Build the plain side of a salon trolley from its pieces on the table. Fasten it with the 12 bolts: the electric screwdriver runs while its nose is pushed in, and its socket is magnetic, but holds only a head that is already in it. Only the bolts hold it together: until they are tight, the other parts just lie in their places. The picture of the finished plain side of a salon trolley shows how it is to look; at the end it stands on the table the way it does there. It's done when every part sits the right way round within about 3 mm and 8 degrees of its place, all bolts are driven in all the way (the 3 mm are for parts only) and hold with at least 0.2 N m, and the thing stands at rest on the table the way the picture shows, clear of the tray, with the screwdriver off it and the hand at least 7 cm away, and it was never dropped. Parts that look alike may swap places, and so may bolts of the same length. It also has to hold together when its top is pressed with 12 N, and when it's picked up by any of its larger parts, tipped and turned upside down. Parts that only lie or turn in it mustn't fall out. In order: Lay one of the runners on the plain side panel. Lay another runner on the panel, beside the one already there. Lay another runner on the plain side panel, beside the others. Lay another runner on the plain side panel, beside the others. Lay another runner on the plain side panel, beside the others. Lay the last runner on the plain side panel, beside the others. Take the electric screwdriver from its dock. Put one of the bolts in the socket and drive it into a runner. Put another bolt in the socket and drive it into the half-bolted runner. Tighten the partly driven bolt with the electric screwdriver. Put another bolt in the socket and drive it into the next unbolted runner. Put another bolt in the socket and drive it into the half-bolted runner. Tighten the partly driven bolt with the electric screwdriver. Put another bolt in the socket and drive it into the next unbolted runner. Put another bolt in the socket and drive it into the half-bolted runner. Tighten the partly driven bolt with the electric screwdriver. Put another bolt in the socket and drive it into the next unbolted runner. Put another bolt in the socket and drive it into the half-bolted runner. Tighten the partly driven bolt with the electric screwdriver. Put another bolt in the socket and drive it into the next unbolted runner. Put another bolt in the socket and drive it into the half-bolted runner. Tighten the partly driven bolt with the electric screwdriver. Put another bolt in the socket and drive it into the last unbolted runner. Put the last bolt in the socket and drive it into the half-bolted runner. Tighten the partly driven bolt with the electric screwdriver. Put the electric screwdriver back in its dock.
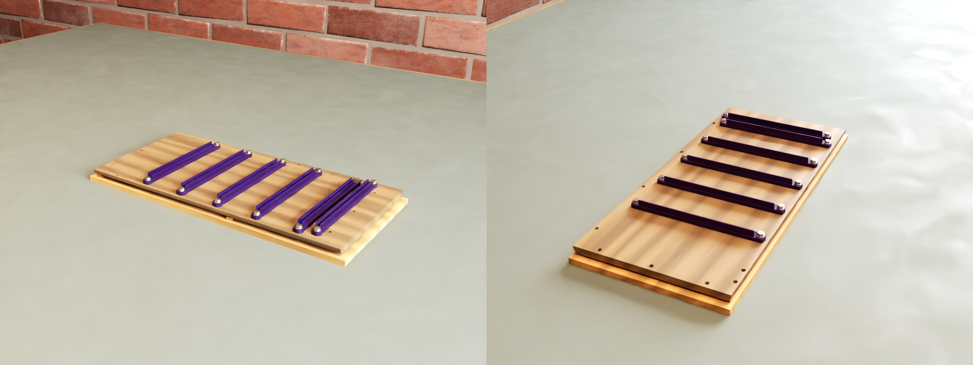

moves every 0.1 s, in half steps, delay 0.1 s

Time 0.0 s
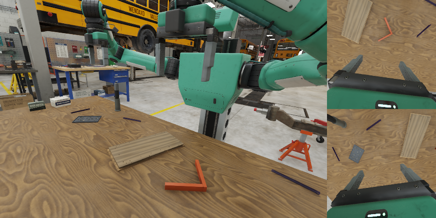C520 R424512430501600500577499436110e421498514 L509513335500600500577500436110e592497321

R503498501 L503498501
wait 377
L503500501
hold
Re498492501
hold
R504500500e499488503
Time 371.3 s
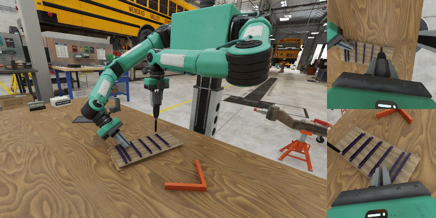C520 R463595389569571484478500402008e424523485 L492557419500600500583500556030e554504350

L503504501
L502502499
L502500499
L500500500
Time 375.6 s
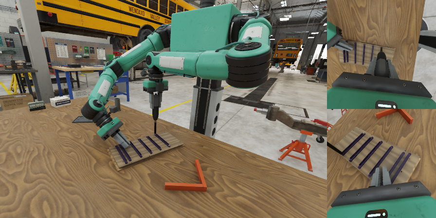C520 R463595389569571484478500402008e424523485 L492560419501600501583499556030e554504350

L504500503
L505500502
hold
hold
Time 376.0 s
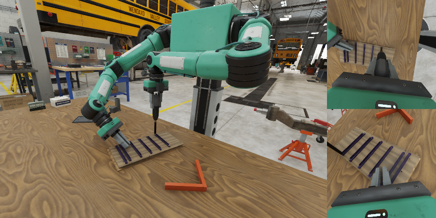C520 R463595389569571484478500402008e424523485 L492560419500600500583500556030e554504350

hold
L503498501
hold
hold
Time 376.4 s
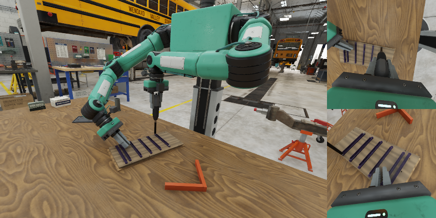C520 R463595389569571484478500402008e424523485 L492560419500600500583500556030e554504350

hold
hold
hold
hold
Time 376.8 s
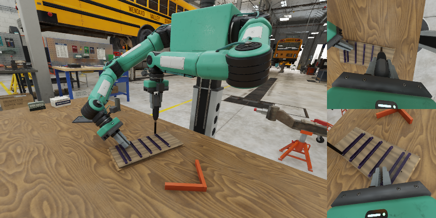C520 R463595389569571484478500402008e424523485 L492560419500600500583500556030e554504350

hold
hold
hold
hold
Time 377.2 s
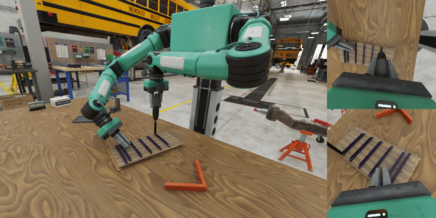C520 R463595389569571484478500402008e424523485 L492560419500600500583500556030e554504350

hold
hold
hold
hold
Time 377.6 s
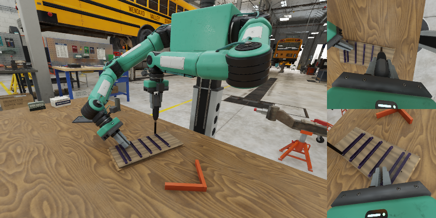C520 R463595389569571484478500402008e424523485 L492560419500600500583500556030e554504350

hold
hold
hold
hold
